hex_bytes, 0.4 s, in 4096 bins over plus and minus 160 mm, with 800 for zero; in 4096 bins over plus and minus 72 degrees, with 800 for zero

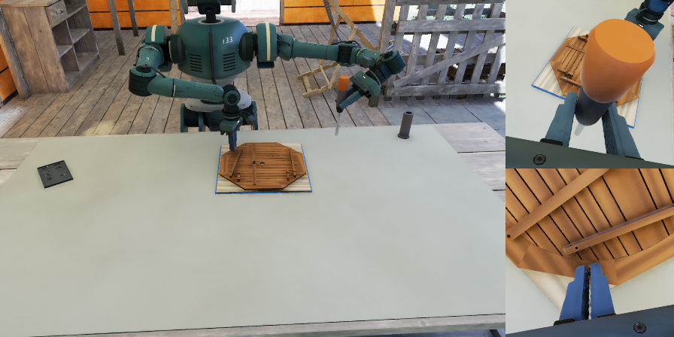R -86 749 1283, 0 100 0, -33 0 -94, 5. L 292 547 1219, -79 60 -16, -21 -1 98, 29. Base. Camera 793, -1 55 83, 100 1 0

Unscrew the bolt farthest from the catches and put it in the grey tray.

8007FE80C800800800D27800800800800800800FFB800800800
